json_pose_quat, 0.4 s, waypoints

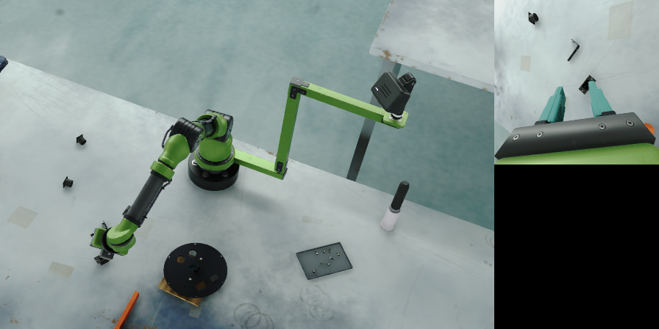R 463 -136 860, -28 -48 -83, -31 87 -39, 45. Camera 1297 494 2383, -64 -19 -75, -37 92 9
{"arm": {"position": [0.463, -0.136, 0.860], "rotation": [0.179, 0.119, -0.949, 0.229], "gripper": 0.045}}

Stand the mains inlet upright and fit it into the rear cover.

{"arm": {"position": [0.460, -0.141, 0.853], "rotation": [0.067, -0.068, -0.987, 0.127], "gripper": 0.041}}
